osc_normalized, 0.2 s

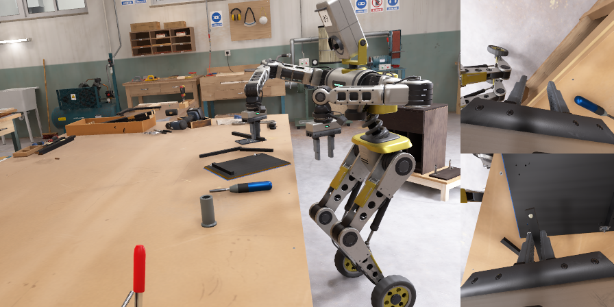R 465 -116 109, -1 -1 -100, 91 40 -1, 14. L 352 354 121, -1 0 -100, 99 12 -1, 42. Base. Camera 940 1620 521, -19 -95 -26, -97 22 -8

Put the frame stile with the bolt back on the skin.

[0.000, 0.158, -0.031, 0.007, -0.009, 0.457, 1.00, 0.000, 0.000, 0.000, 0.000, 0.000, 0.000, 0.24, 0.000, 0.000, 0.000]
